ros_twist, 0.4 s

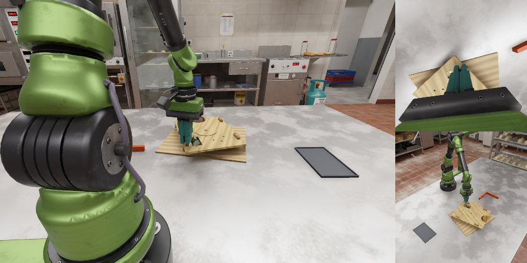R 312 -100 63, 0 0 -100, 34 94 0, 5. Camera -174 -122 314, 90 -2 -43, -3 -100 -1

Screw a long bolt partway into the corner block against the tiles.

twist: {linear: {x: 0.006, y: 0.007, z: 0.000}, angular: {x: -0.01, y: 0.00, z: -1.14}}
gripper: {position: 0.007}
